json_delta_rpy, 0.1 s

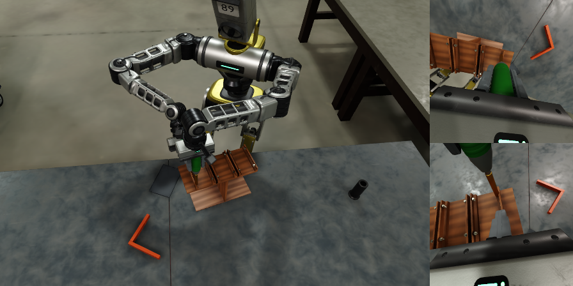R 505 -8 981, 54 47 -70, 66 -75 0, 0. L 551 39 1079, 0 0 -100, 67 -75 0, 33. Base. Camera 1042 269 1880, -59 -20 -78, -36 93 3

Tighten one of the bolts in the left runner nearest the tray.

{"left": {"position": {"x": 0.0, "y": -0.4, "z": 3.4}, "grip": 0.00}}
